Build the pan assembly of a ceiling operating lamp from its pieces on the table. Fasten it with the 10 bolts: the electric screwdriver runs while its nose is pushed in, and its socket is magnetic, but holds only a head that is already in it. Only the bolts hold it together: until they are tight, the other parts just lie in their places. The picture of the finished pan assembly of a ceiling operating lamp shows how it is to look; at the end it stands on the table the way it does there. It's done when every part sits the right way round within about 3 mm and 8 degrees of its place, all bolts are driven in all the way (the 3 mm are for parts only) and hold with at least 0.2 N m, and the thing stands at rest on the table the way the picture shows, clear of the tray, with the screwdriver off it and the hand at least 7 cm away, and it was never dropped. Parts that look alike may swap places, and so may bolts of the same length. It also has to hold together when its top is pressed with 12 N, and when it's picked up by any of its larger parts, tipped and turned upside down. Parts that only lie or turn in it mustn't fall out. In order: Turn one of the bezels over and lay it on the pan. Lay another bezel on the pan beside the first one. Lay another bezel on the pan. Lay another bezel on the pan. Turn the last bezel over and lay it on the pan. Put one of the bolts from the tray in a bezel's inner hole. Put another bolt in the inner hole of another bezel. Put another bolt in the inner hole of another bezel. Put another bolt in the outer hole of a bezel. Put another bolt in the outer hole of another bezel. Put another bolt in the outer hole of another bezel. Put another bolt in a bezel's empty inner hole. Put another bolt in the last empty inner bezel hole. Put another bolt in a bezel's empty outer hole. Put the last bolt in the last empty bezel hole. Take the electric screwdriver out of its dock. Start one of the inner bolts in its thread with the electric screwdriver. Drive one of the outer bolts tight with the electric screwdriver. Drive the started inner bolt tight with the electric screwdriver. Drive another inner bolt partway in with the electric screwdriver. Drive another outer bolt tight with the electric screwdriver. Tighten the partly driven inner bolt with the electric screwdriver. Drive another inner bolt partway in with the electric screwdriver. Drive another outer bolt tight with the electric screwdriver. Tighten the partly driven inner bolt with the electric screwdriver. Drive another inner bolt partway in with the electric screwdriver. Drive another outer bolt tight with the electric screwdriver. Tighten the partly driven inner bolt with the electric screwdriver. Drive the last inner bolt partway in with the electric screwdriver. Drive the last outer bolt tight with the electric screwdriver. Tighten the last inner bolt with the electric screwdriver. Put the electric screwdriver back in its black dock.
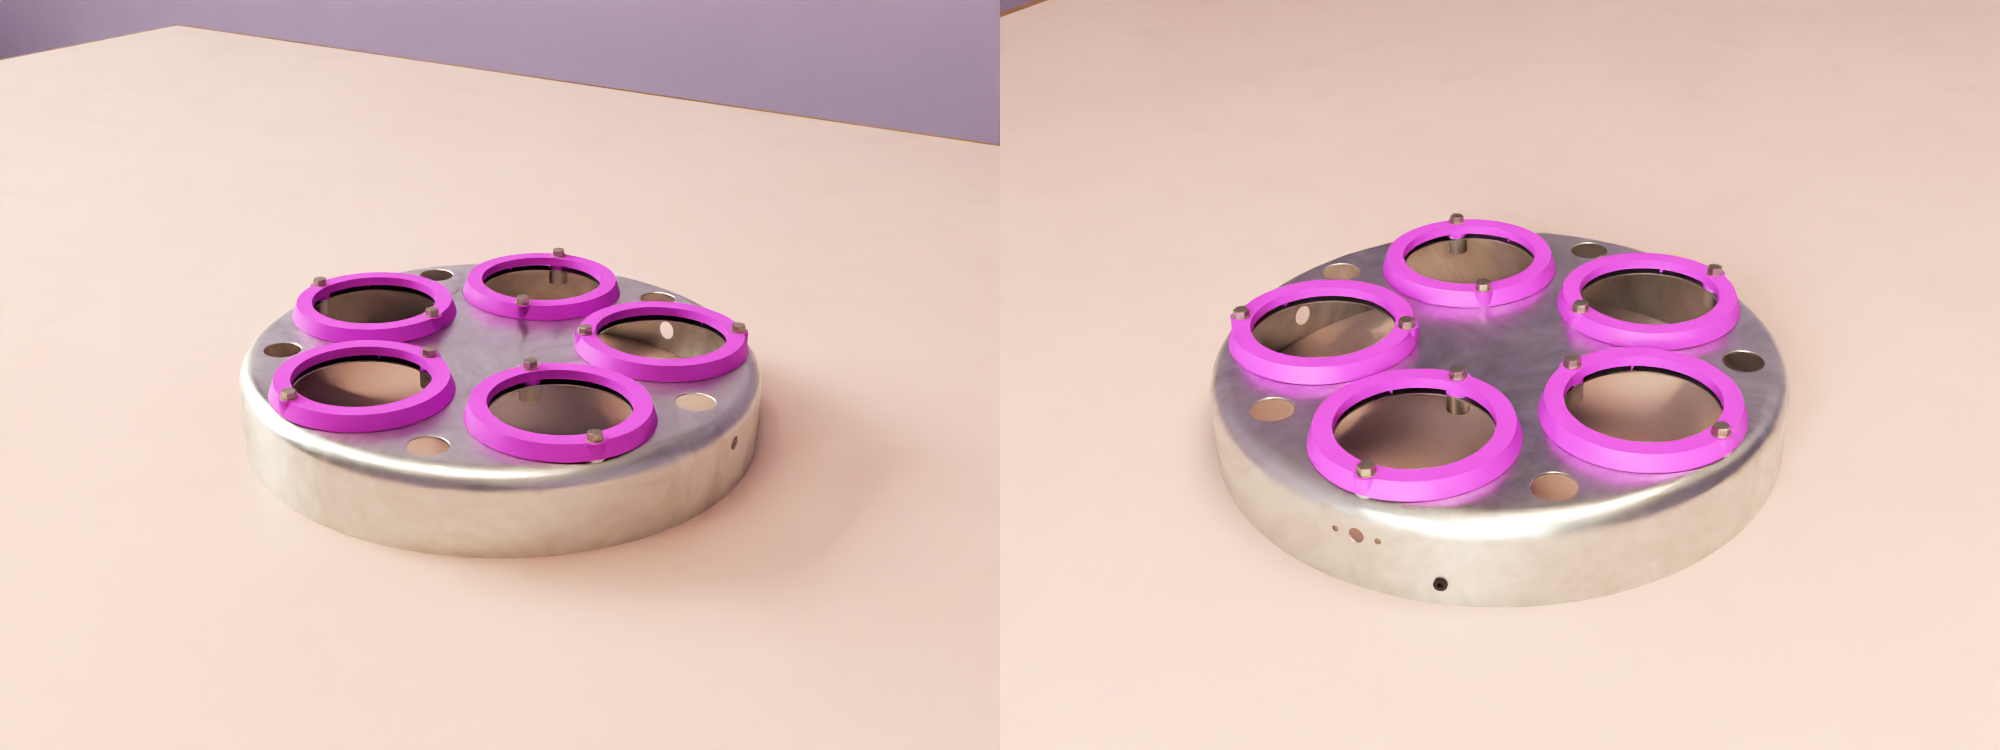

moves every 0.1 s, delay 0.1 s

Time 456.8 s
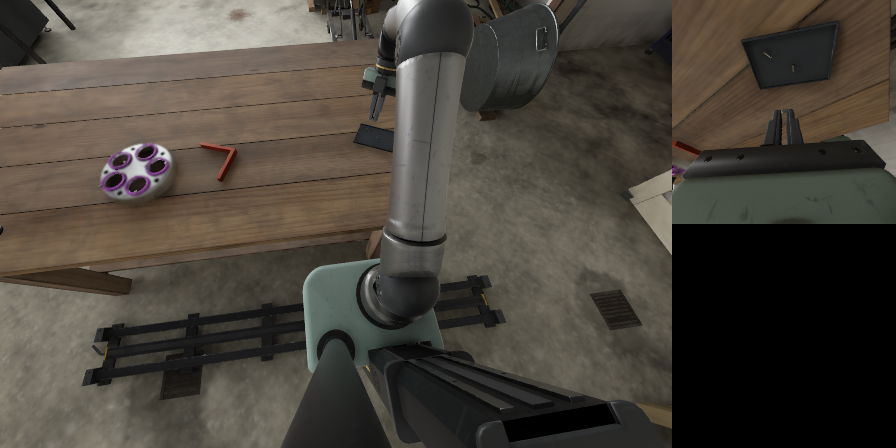C566 R527630404483592464592503462006e533544341

B501529499
B499540499
B499549499
R500500500 B501556499
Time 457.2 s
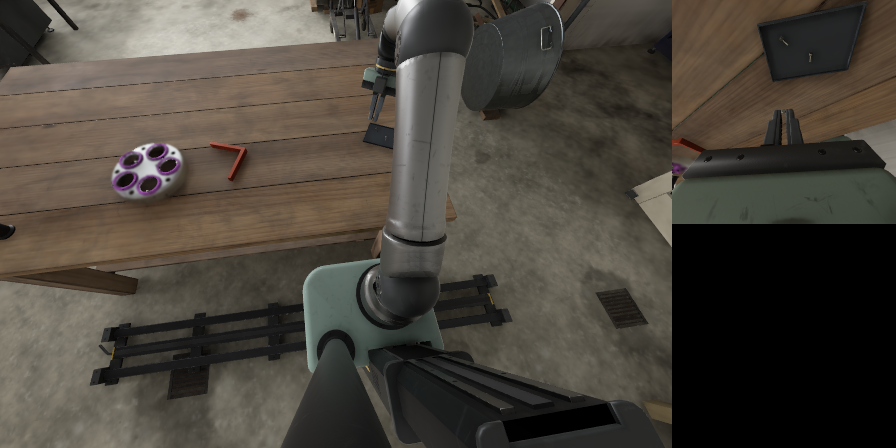C566 R527630404482592464592503462006e533544341

B501561499
R500500500 B499564499
B499564499
B500562499
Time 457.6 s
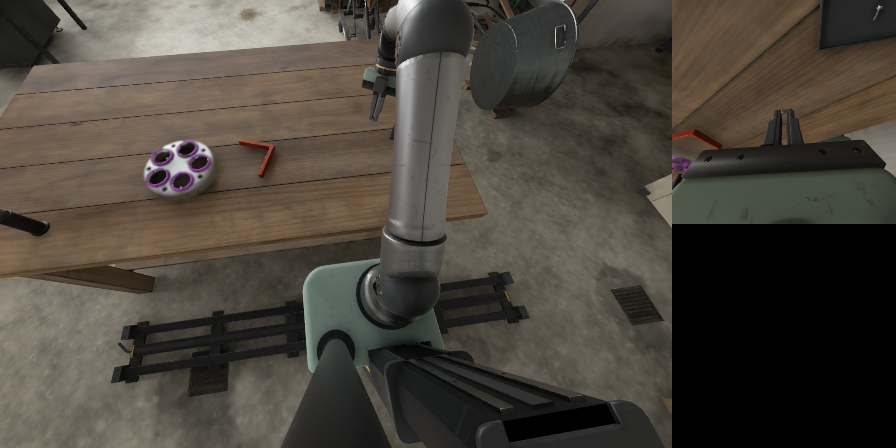C566 R527630404483592464592503462006e533544341

B500558499
B500553499
B500545499
B500536500
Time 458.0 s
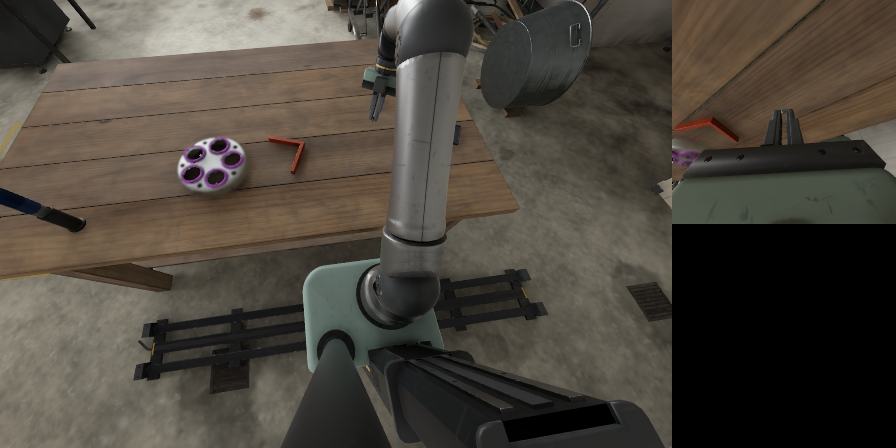C566 R527630404483592464592503462006e533544341

B500525500
B499514500
hold
hold
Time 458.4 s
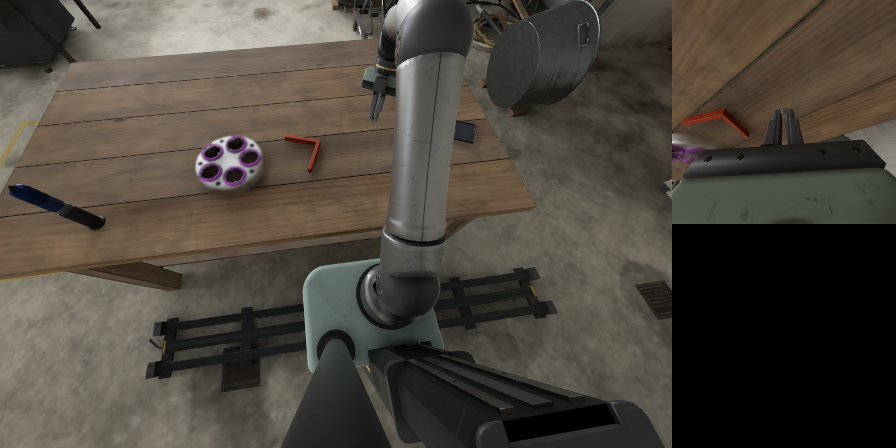C566 R527630404483592464592502462006e533544341

hold
hold
hold
hold
hold
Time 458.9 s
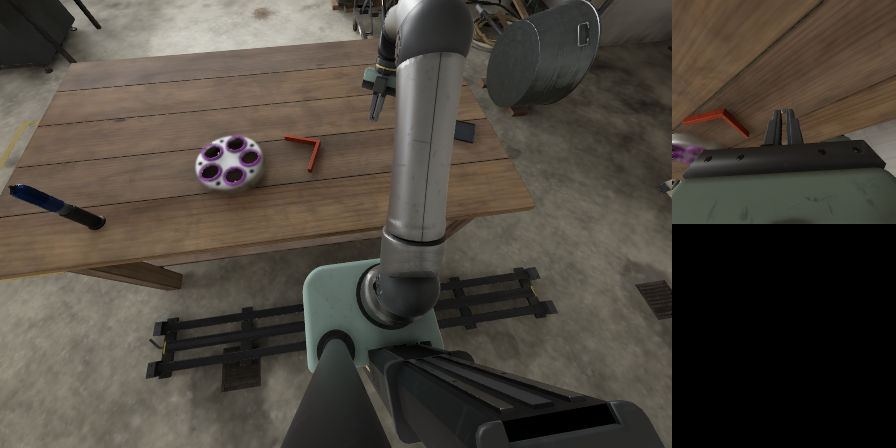C566 R527630404483592464592503462006e533544341

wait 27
R499500498500499500500
R498500494501496500500
R494500484503490499500
R489501472504484498500
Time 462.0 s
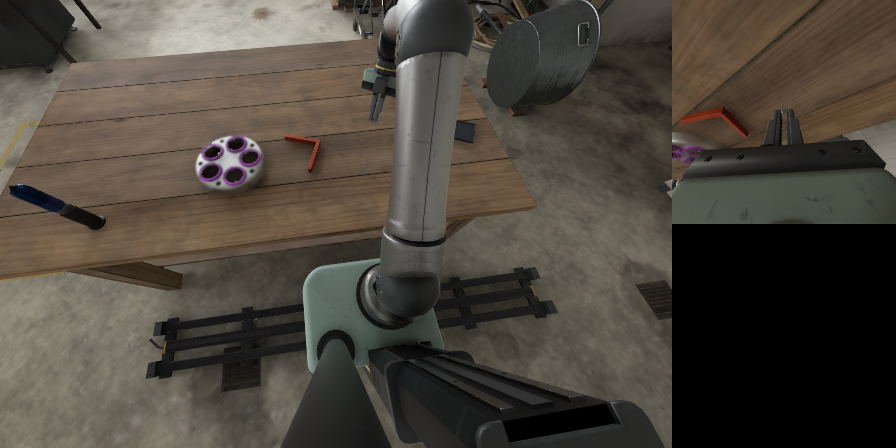C566 R527630403484592464593503464006e533543340

R484501463506478498500
R482501458507474499500
R481501455507473500500
R480502454507472500500
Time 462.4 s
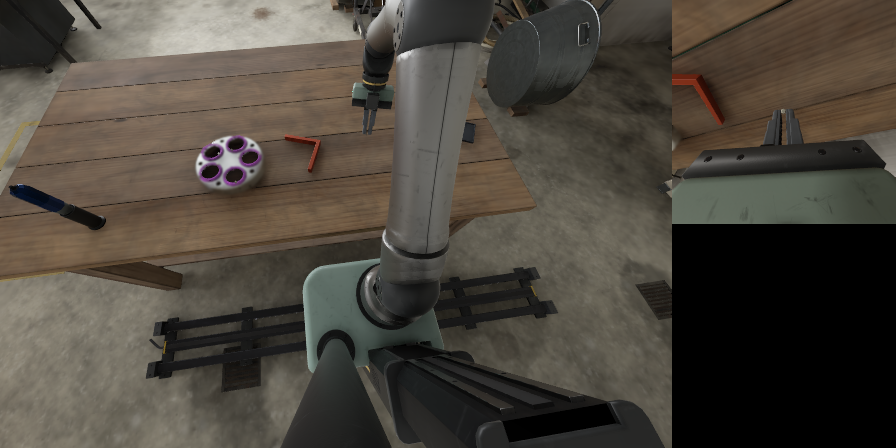C566 R521631387496595470600503495006e529531327

R481501454507472501500
R480500454507472502500
R479501459507471503500
R477501466506470504500
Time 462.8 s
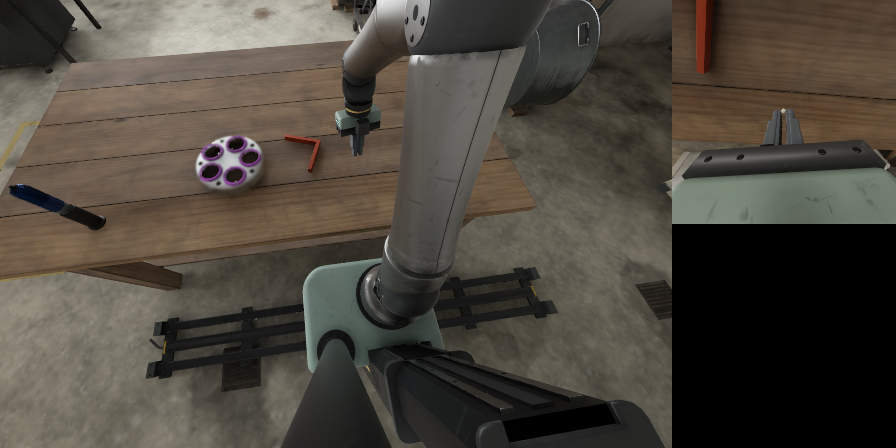C566 R512632363506598483590502543006e527518303

R474500476506470505500
R469499484506469505500
R467499488505469506500
R466499489504469507500
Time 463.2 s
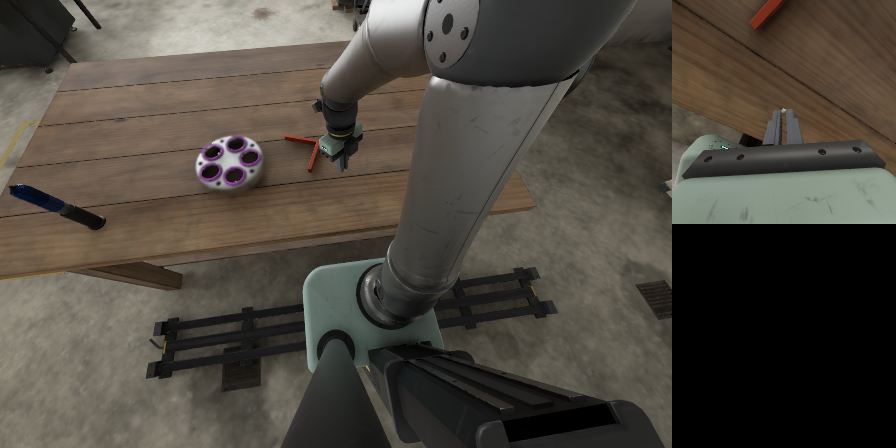C566 R500632353504600495560502580006e527515293

R466500489504468508500
R466500489503468509500
R468500490501469509500
R468500491501468509500
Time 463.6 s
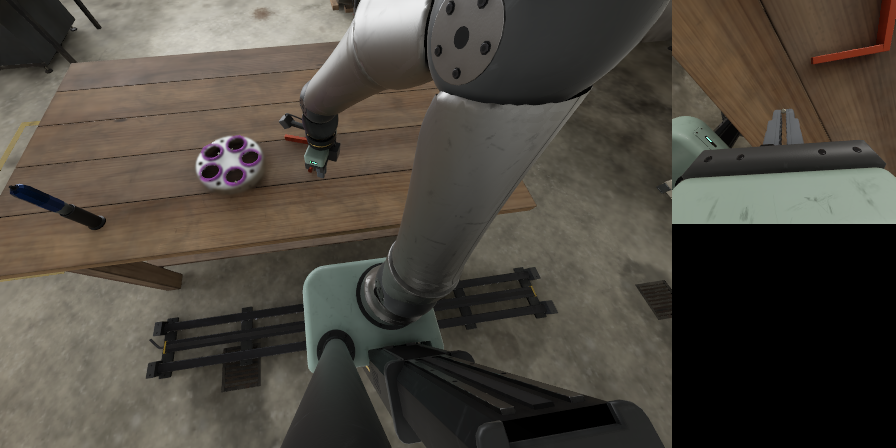C566 R487632348493600499515502599006e526514292

R468501491500468509500
R468501490499468509500
R466502490497468508500
R465502490496468508500
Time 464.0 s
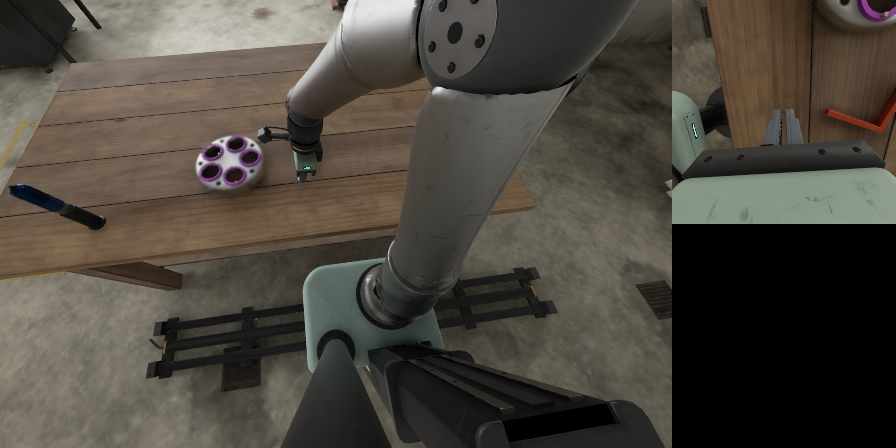C566 R474632344482598492466501594006e525516297

R465502492496469508500
R466502496495469508500
R465501503494470506500
R463500512494471505500
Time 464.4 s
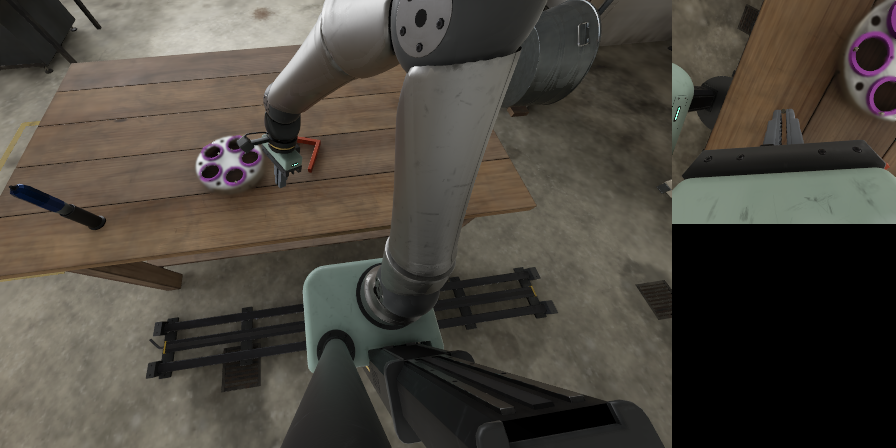C566 R461633342479595478430501572006e523520308

R461500519494472505500
R460502524493473504500
R459501527493473503500
R458500528494473502500
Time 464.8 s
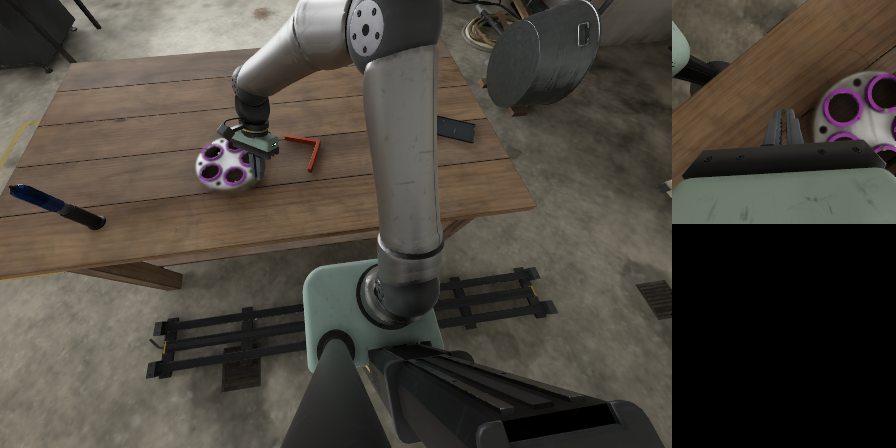C566 R444633351486591460406501535006e514535329

R462501526494475502500
R466503524494478501500
R470505522495480500500
R474508517496483500500
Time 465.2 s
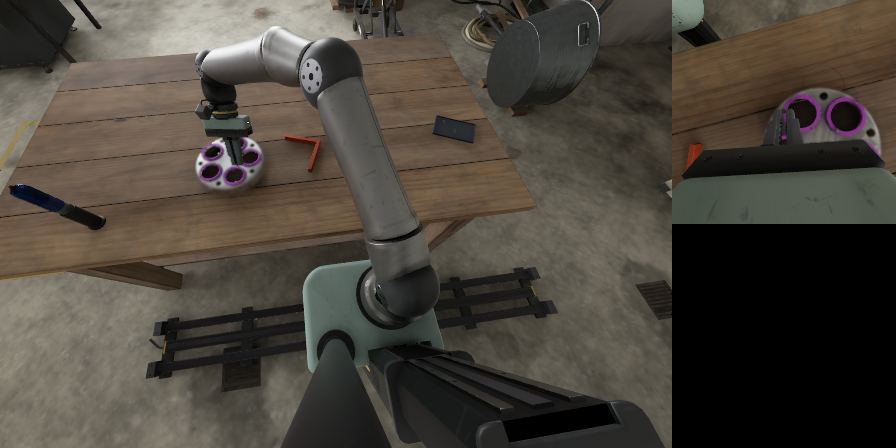C566 R426634365504585448400501493006e490566344

R479511514497487499500
R487513509498491499500
R494515504
R499510502500499500500
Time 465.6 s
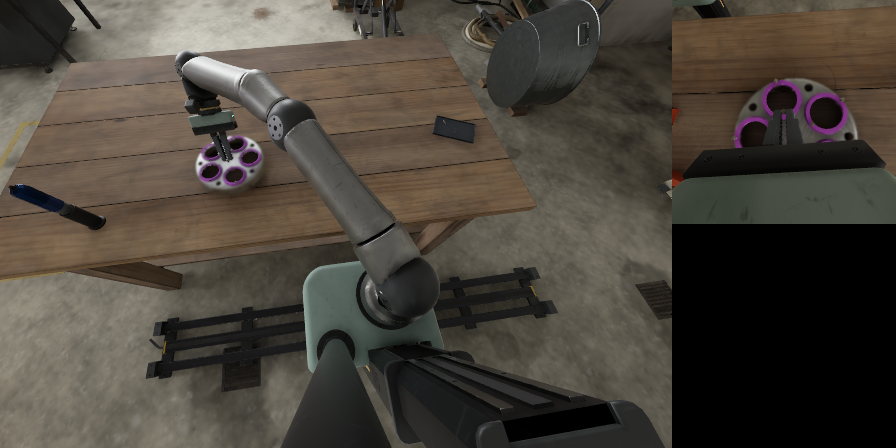C566 R418639370514583446403501476006e478583343

R499505501
R499502500
hold
hold
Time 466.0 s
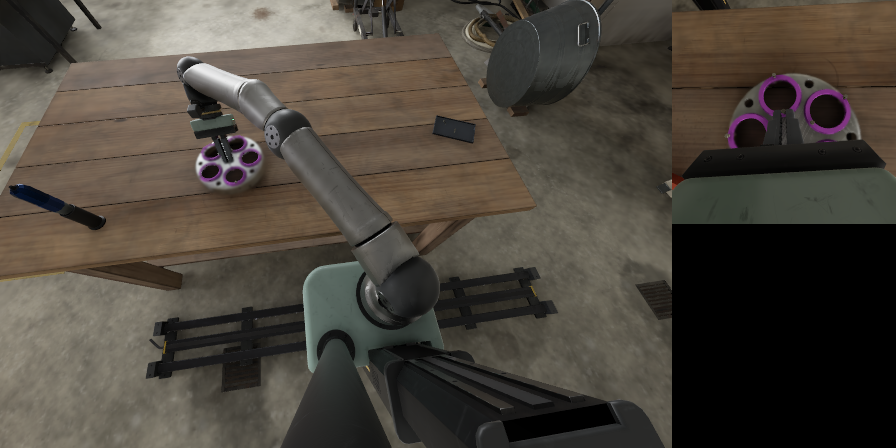C566 R418642371515583446403501475006e476587343

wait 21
R500501500
R499504500
R499505500
R499505500
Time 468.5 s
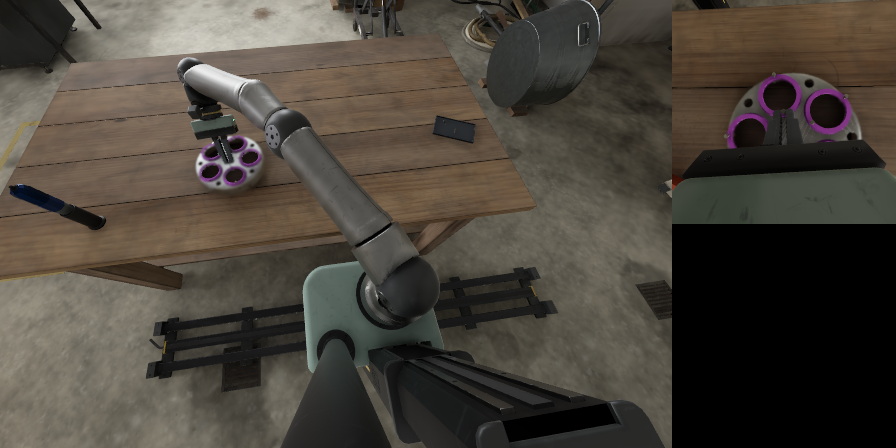C566 R417642371514583446403501475006e476587343

hold
hold
R500500500
hold
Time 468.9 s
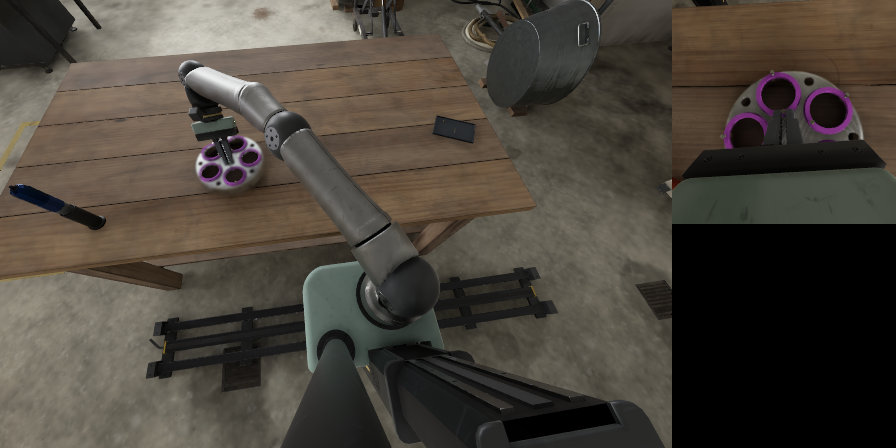C566 R417644371514583446403501475006e475588343

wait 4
R500501500
R500502500
R501504500
R501504500
R500505500
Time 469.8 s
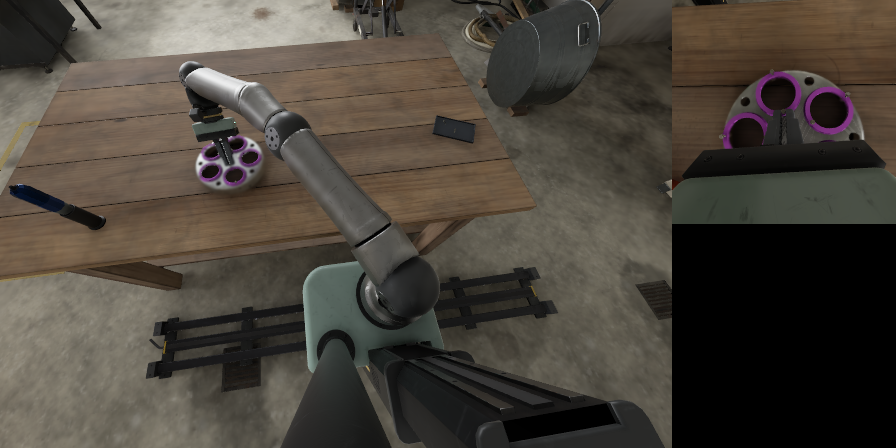C566 R417644371514583446403501475006e476588343

R500503500
hold
hold
hold
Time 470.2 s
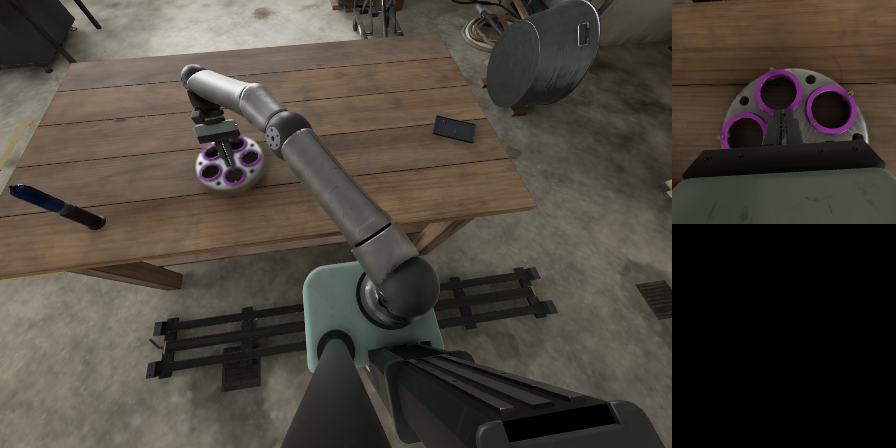C566 R418646371514583446403501475006e476588343

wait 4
R499499500
R498499501
R499500501
hold
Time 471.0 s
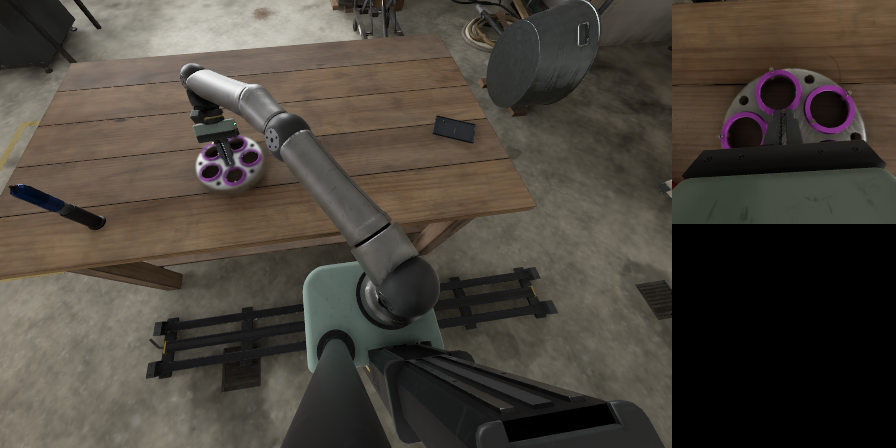C566 R417646371515583446403501475006e475589343

hold
hold
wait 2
R500500500500500500514
R500500500500500500504
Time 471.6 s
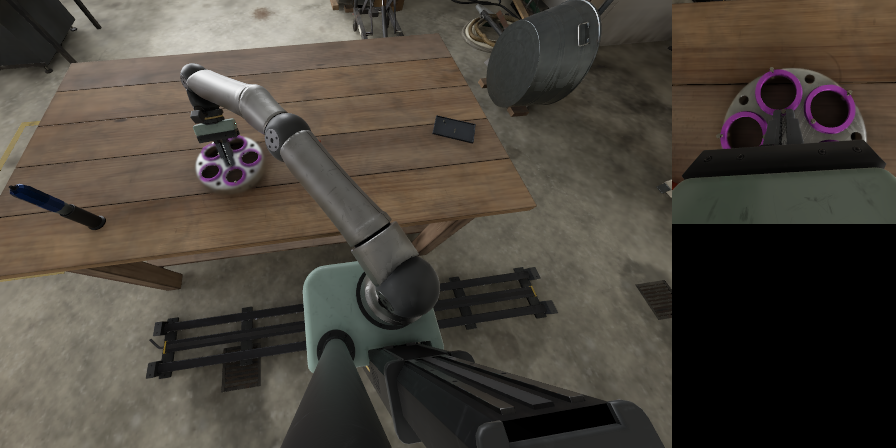C566 R417646371514583446403501475007e475589343

hold
hold
hold
hold
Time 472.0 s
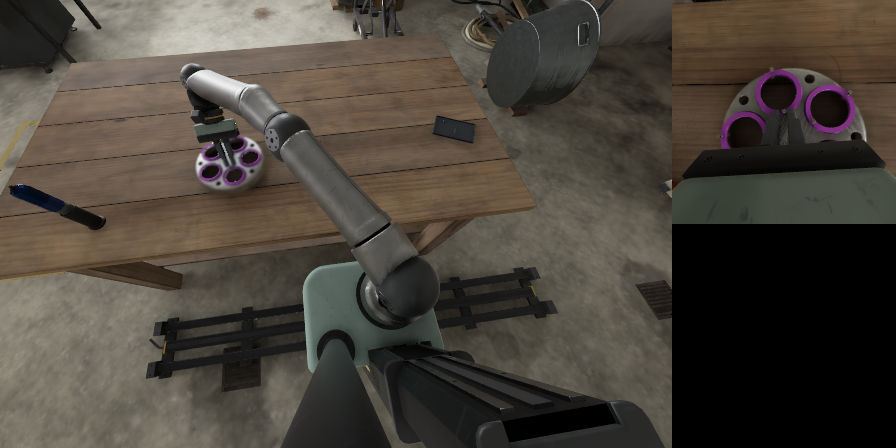C566 R417646371514583446403501475010e475589343

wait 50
R500499500
R500498500
R500492500
R500485501501500501500
